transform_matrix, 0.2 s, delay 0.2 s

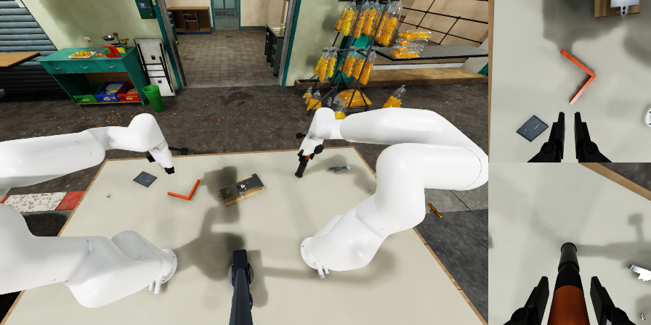R 483 -386 160, 1 -1 -100, 38 -92 1, 57. L 430 311 198, 0 0 -100, -96 -28 0, 13. Camera -83 -6 805, 65 -5 -76, -8 -100 0
right matrix: 0.923 0.384 0.007 0.483 0.384 -0.923 -0.007 -0.386 0.003 0.009 -1.000 0.160; gripper: 0.057
left matrix: 0.283 -0.959 0.002 0.430 -0.959 -0.283 0.004 0.311 -0.003 -0.003 -1.000 0.198; gripper: 0.013

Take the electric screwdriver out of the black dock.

right matrix: 0.923 0.384 0.007 0.483 0.384 -0.923 -0.008 -0.386 0.003 0.010 -1.000 0.161; gripper: 0.020
left matrix: 0.283 -0.959 0.002 0.429 -0.959 -0.283 0.004 0.311 -0.003 -0.003 -1.000 0.198
